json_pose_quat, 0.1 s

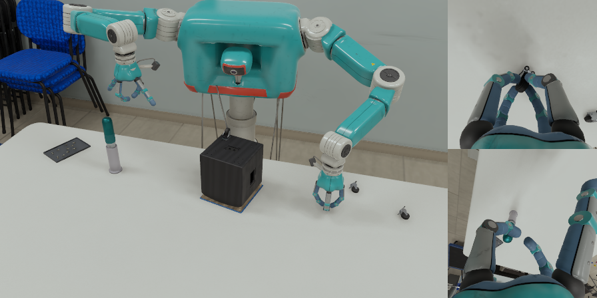R 403 -294 1060, 1 0 -100, 91 -42 1, 11, tips 0 -12 111, 97 0 108, 0 13 111, -96 0 108. L 489 347 795, 0 0 -100, -100 9 0, 19, tips 0 15 124, 13 0 122, 0 -18 123, -14 0 123. Base. Camera 1586 237 1693, -82 -16 -55, -19 98 -1
{"right": {"position": [0.403, -0.294, 1.060], "rotation": [0.001, 0.842, 0.540, 0.004], "gripper": 0.011, "thumb": [0.000, -0.012, 0.111], "index": [0.097, 0.000, 0.108], "middle": [0.000, 0.013, 0.111], "ring": [-0.096, 0.000, 0.108]}, "left": {"position": [0.489, 0.347, 0.795], "rotation": [0.000, -0.675, 0.738, 0.001], "gripper": 0.019, "thumb": [0.000, 0.015, 0.124], "index": [0.013, 0.000, 0.122], "middle": [0.000, -0.018, 0.123], "ring": [-0.014, 0.000, 0.123]}, "base": [0.000, 0.000, 0.000]}

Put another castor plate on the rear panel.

{"right": {"index": [0.096, 0.000, 0.108], "ring": [-0.097, 0.000, 0.109]}, "left": {"position": [0.489, 0.346, 0.801], "gripper": 0.004, "thumb": [0.000, 0.004, 0.118], "index": [-0.001, 0.000, 0.115], "middle": [0.000, -0.002, 0.116], "ring": [0.001, 0.000, 0.115]}}
